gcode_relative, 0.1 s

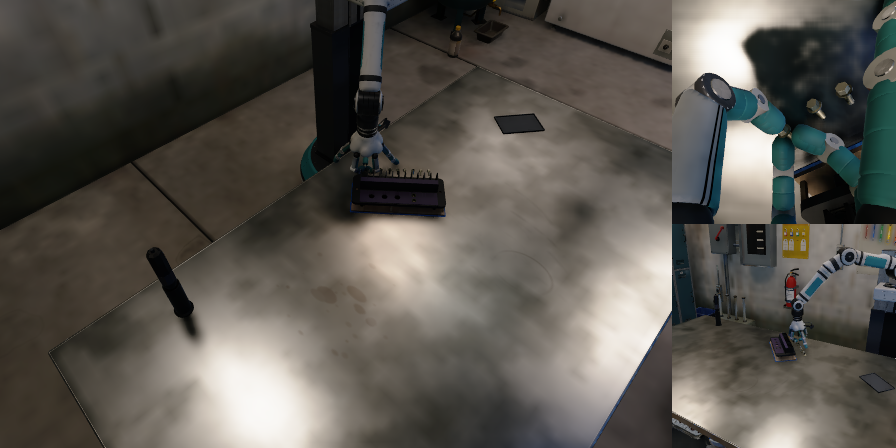R 444 -498 9, -2 3 -100, 63 -78 -4, 11, tips 0 -13 130, 99 -32 141, 9 11 131, -9 11 131, -95 -31 142. Base. Camera 1110 -1314 973, -45 46 -76, 72 69 -1

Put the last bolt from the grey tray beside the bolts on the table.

G91 G1 X0.0 Y1.0 Z-1.3 A0.0 B0.0 C0.3 S10.4
M100 (little) -2.3 -0.4 -1.3
